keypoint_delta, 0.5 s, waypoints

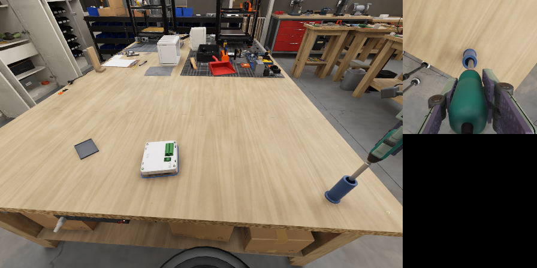R 477 306 291, 0 100 0, 89 0 45, 33. Base. Camera 565, 0 66 75, 100 0 0

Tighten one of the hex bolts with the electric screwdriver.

R500486500529501515470501485 B500500500
